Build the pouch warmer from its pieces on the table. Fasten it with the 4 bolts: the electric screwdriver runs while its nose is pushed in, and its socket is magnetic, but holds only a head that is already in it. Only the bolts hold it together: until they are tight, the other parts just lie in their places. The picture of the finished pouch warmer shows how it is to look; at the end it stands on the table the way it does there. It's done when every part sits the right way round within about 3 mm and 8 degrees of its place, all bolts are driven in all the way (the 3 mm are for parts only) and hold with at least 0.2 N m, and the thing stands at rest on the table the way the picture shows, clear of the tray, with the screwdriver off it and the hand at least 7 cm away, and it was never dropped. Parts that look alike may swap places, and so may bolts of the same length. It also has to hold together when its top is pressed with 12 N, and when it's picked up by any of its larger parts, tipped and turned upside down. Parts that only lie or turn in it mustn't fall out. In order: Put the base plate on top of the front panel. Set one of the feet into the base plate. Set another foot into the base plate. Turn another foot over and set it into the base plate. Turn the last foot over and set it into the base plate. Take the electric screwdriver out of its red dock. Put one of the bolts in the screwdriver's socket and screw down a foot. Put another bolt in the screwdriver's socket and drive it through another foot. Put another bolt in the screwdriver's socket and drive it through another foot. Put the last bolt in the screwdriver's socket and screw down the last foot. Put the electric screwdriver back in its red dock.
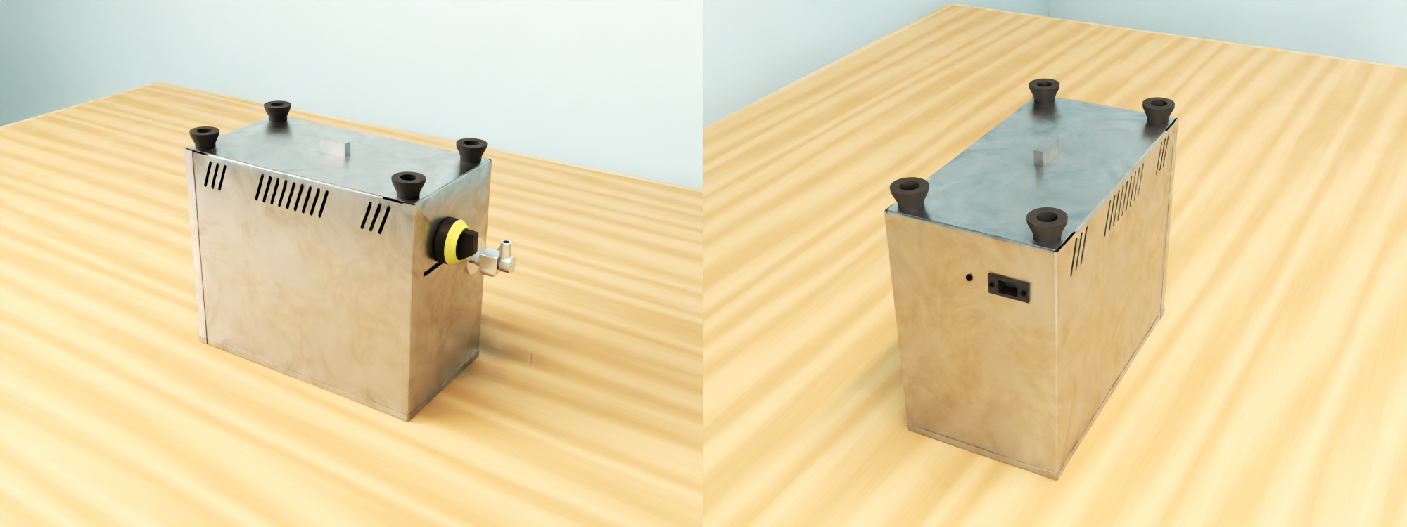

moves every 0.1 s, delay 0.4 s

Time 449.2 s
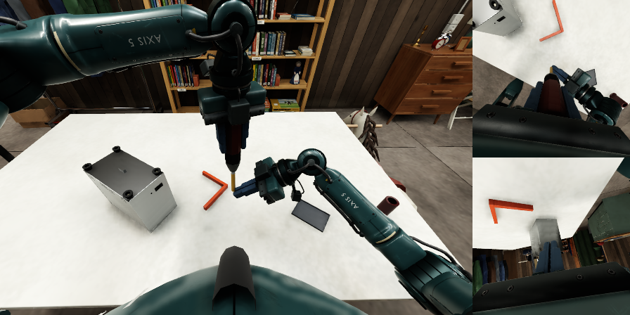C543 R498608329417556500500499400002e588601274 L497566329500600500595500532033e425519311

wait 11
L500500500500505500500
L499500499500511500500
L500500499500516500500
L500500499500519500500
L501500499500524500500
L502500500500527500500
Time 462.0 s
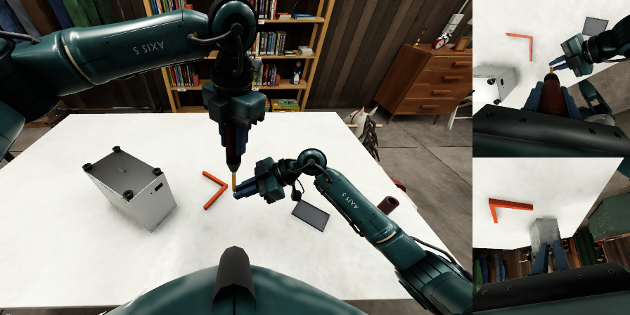C543 R499607329417556500500499400012e589600274 L497565329499600500573501431033e426524312

R533488498500500482500 L453496520e466490486
R534488498500500482500 L453495520
R534486498500500481500 L453495520
R534487497500500481500 L452496521
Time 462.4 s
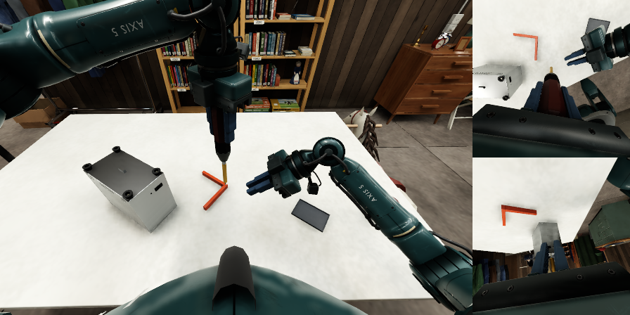C543 R511601329426567500499499400012e596594276 L487559333499600500573501431033e418521309

R534486497500499481500 L452495521
R535486497500499482500 L453495520
R534485498500500482500e516467511 L454495519
R534486497500500481500e519459509 L453496520
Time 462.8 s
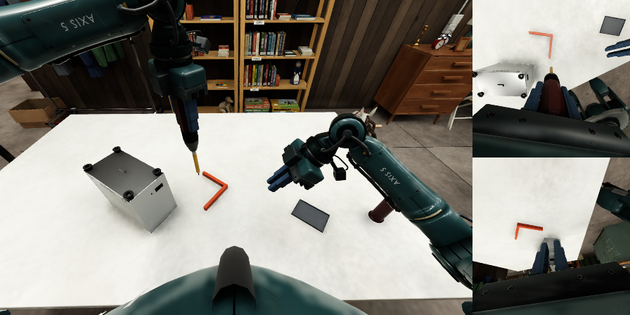C543 R525597327446584500499499400012e602585281 L467559342499600500573501431033e405521304

R535485497500500481500e518458506 L453496520
R534485497500500482500e515461504 L453496520
R533486497500500483500e512464502 L453496520
R528488498500500486500e509472501 L453496520
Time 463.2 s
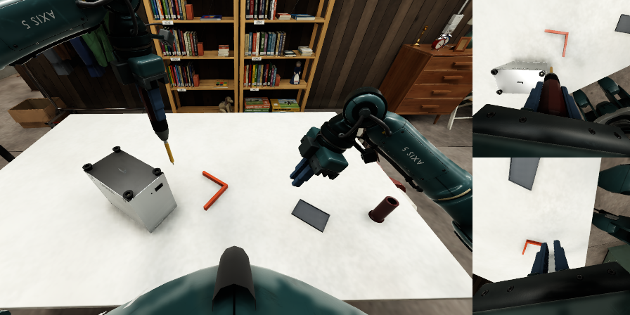C543 R539591326471596500499500400012e609571285 L447557351499600500573500431033e397523300

R520490498500500490500 L453496519e497497497
R512495498500500494500 L453498519
L454497521
L455500520
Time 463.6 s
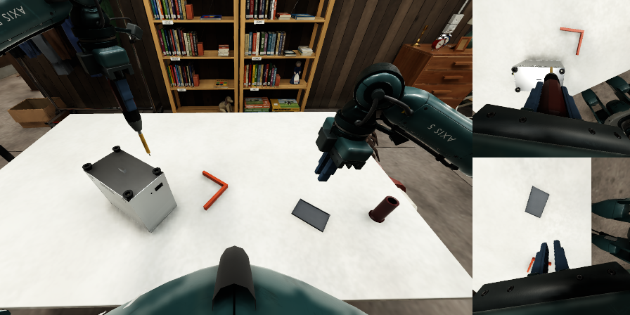C543 R553584325494600500499500400012e614556285 L428555360500600500573500431033e393523297

L457500519
L466503515
L478507510
L490507506
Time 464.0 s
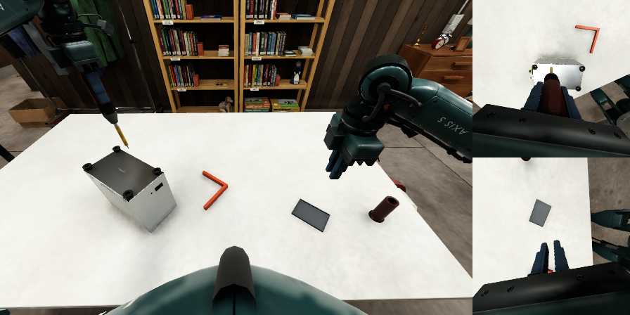C543 R556583325500600500499500400012e615554285 L408555368500600500573500431033e395523298

L497503502500500501500
hold
hold
R500499500 L501498500
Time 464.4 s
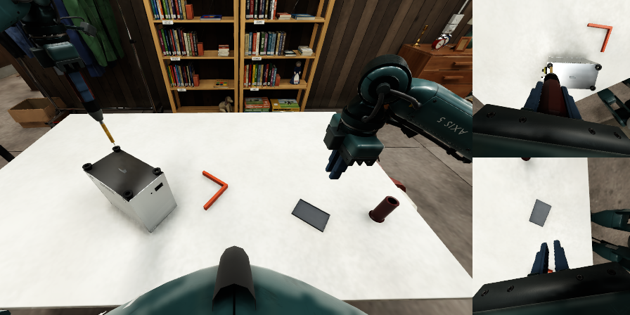C543 R556583325500600500499500400012e615554285 L397558373499600500573500431033e398523300

hold
hold
hold
hold
hold
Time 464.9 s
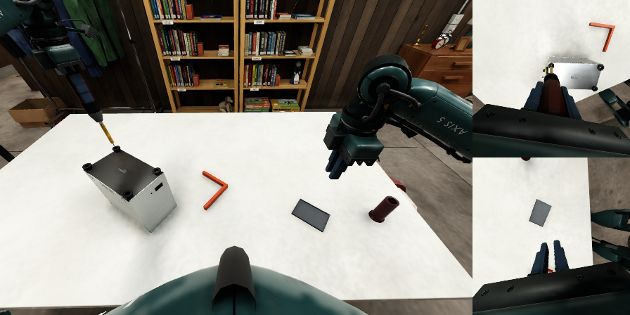C543 R556583325500600500499500400012e614554285 L397558373499600500573501431033e398523301

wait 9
L500499500
L501501501
L501503501
L501504501
L500505500
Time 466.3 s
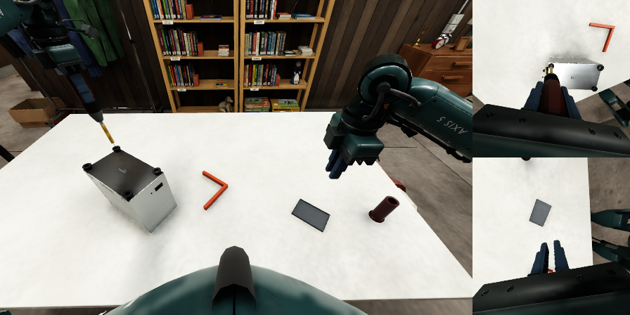C543 R556583325500600500499500400012e614554285 L397558373499600500573501431033e398523301

L500505499
L500504499
L501502499
L501501500
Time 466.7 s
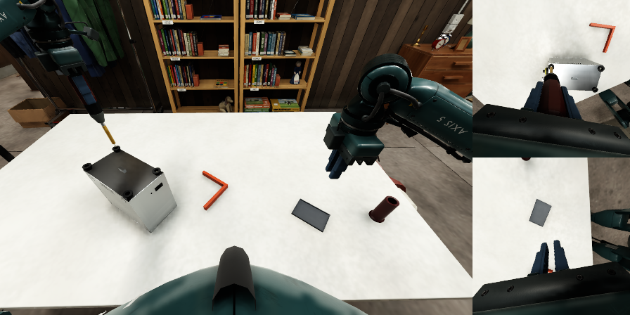C543 R556583325500600500499500400012e614554285 L398560374499600500573501431033e398524301

hold
hold
hold
hold
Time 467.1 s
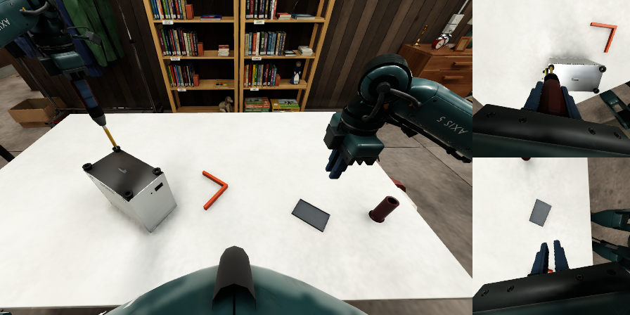C543 R556583325500600500499500400012e614554285 L398562373499600500573501431033e397525301

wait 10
L500498499
hold
L500499499
L501500499
L500501499
L500501500
L500501500
L501502500
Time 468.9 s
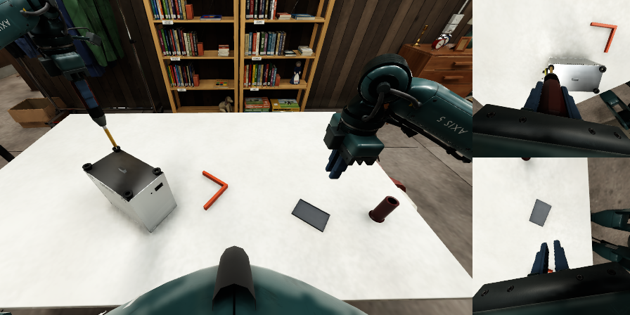C543 R556583325500600500499500400012e614554285 L398562373499600500573501431033e397525300

L500503500
hold
hold
hold
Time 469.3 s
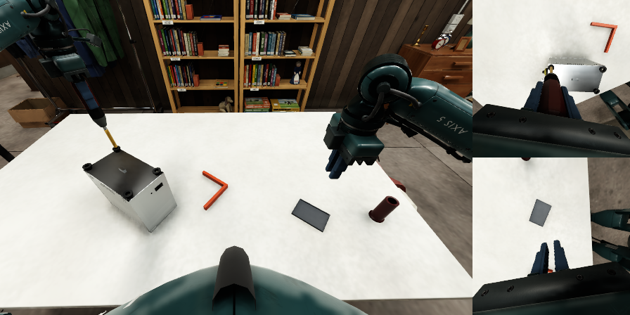C543 R556583325500600500499500400012e614554286 L398563373499600500573501431033e397526300

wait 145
L500501500
L500499500
L500498500
L500498500
L500497500
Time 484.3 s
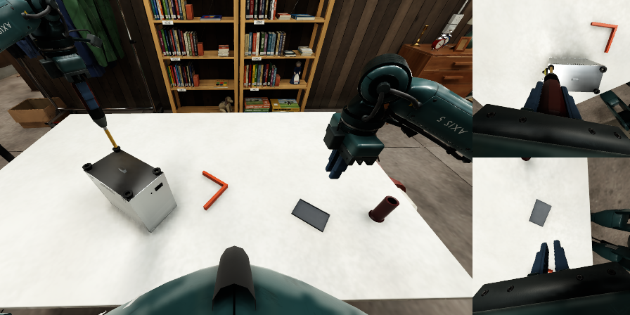C543 R556583325500600500499500400012e614554286 L398563373499600500573501431033e397526300

hold
L499497500
hold
L500499500
L501500500
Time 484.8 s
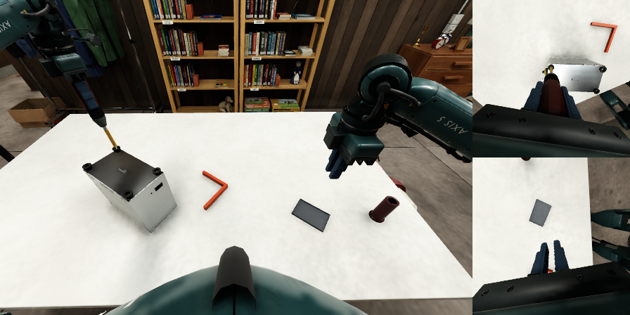C543 R556583325500600500499500400012e615554285 L398562373499600500573501431033e397525300

L501502499
L500502499
L500502500
L499503500
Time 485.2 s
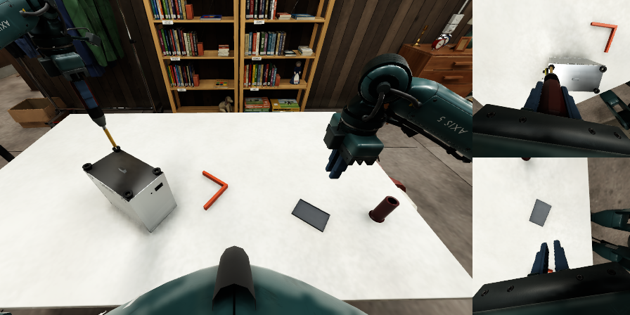C543 R556583325500600500499500400012e615554285 L397562373499600500573501431033e397525300

L500503500
hold
hold
hold
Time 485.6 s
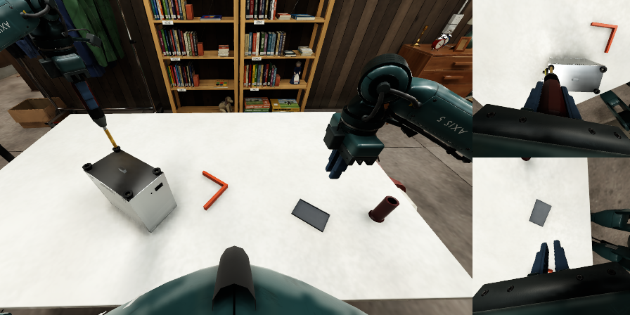C543 R556583325500600500499500400012e614554286 L397563373499600500573501431033e397526300

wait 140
L500501500
L500499500
L500498500
L500498500
L500497499
L499497499
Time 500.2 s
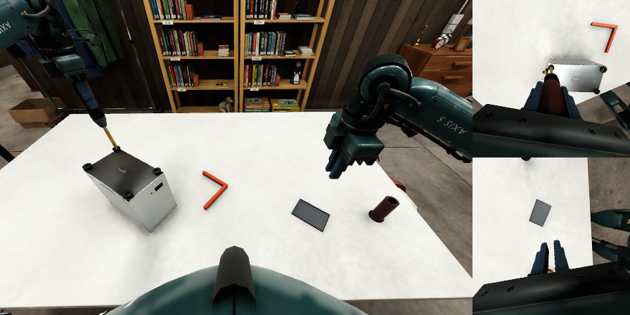C543 R556583325500600500499500400012e614554286 L398563373499600500573501431033e397526300

L499497499
hold
hold
L500500499
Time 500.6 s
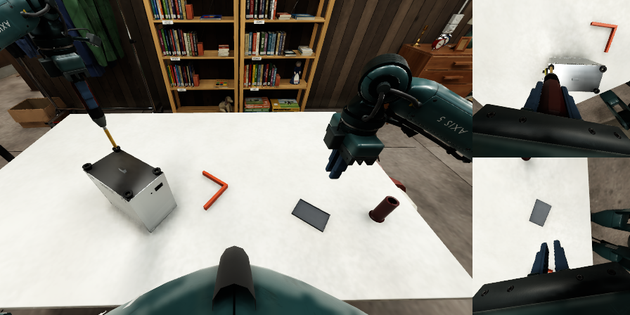C543 R556583325500600500499500400012e614554285 L397562373499600500573501431033e397525300

L500501499
L500502500
L500502500
L500503500
L500503500
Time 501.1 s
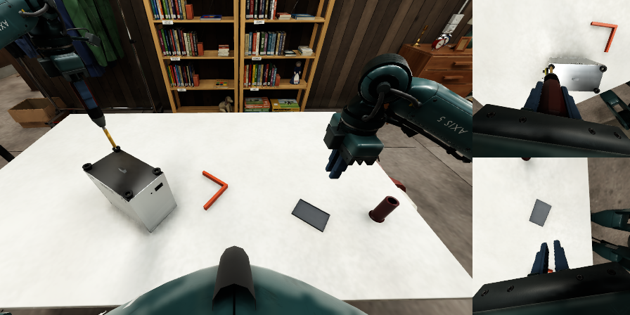C543 R556583325500600500499500400012e614554286 L397563373499600500573501431033e396526300

hold
hold
hold
hold
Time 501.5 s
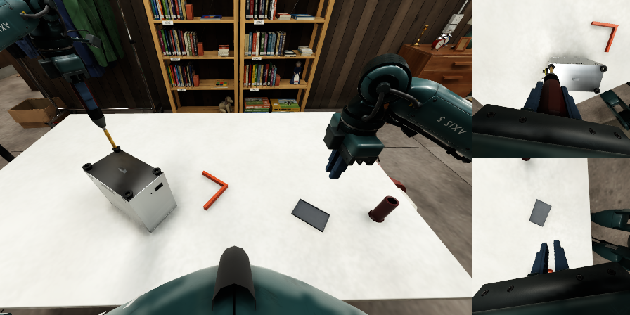C543 R556583325500600500499500400012e614554286 L397563373498600500573501431033e396526300

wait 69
L500500500
L500497501
L501496501
L501495501
L501495500
hold
L501499500
L501501500
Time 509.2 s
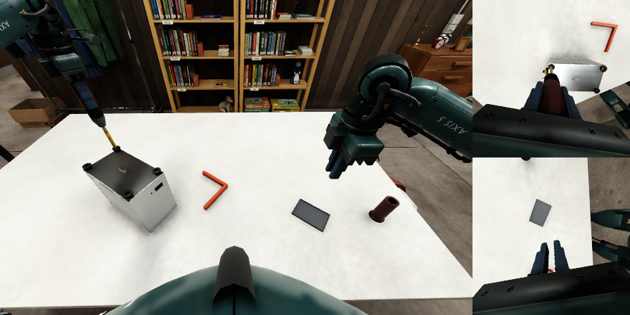C543 R556583325500600500499500400012e615554285 L397562373499600500573501431033e397525300

hold
hold
hold
hold
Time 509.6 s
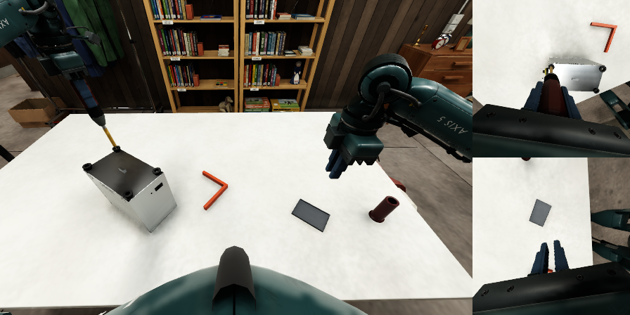C543 R556583325500600500499500400012e615554285 L398562373499600500573501431033e397525300

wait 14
L500499499
L500501499
L500503500
L500503500
L500502500
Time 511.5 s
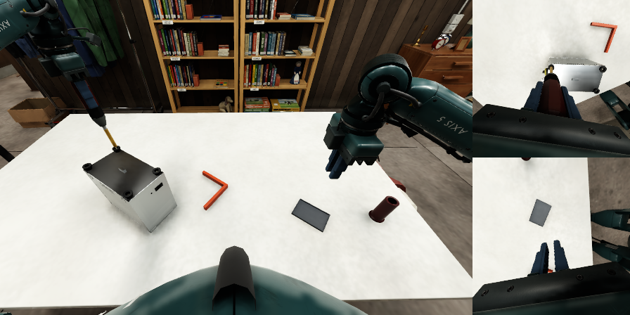C543 R556583325500600500499500400012e614554285 L398562373499600500573501431033e397525300

L500502500
L500502500
hold
L500503500
